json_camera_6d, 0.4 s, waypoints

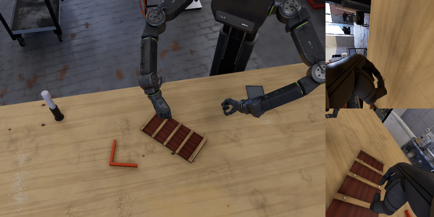R 7 31 1269, 0 55 84, 62 66 -42, 12, tips 14 22 90, 14 56 92, 5 36 62, -8 34 55, -18 33 50. L 311 19 1359, -62 56 55, 14 77 -62, 0, tips 15 -33 90, 16 -43 92, 5 -36 59, -9 -34 52, -18 -33 47. Base. Camera 1200, 1 -55 -84
{"right": {"position": [0.007, 0.031, 1.269], "rotation": [0.781, -0.521, 0.345, 0.625, 0.655, -0.424], "gripper": 0.012, "thumb": [0.014, 0.022, 0.090], "index": [0.014, 0.056, 0.092], "middle": [0.005, 0.036, 0.062], "ring": [-0.008, 0.034, 0.055], "little": [-0.018, 0.033, 0.050]}, "left": {"position": [0.311, 0.019, 1.359], "rotation": [0.769, 0.310, 0.559, 0.142, 0.770, -0.622], "gripper": 0.000, "thumb": [0.015, -0.033, 0.090], "index": [0.016, -0.043, 0.092], "middle": [0.005, -0.036, 0.059], "ring": [-0.009, -0.034, 0.052], "little": [-0.018, -0.033, 0.047]}, "base": [0.000, 0.000, 0.000]}

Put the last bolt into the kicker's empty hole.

{"right": {"position": [0.007, 0.031, 1.269], "rotation": [0.781, -0.521, 0.345, 0.625, 0.655, -0.424], "gripper": 0.012, "thumb": [0.014, 0.022, 0.090], "index": [0.015, 0.057, 0.092], "middle": [0.005, 0.036, 0.062], "ring": [-0.008, 0.034, 0.055], "little": [-0.018, 0.033, 0.050]}, "left": {"position": [0.221, 0.081, 1.309], "rotation": [0.416, 0.442, 0.795, 0.265, 0.777, -0.571], "gripper": 0.000, "thumb": [0.015, -0.035, 0.090], "index": [0.016, -0.042, 0.091], "middle": [0.005, -0.036, 0.059], "ring": [-0.009, -0.035, 0.052], "little": [-0.017, -0.033, 0.048]}, "base": [0.000, 0.000, 0.000]}
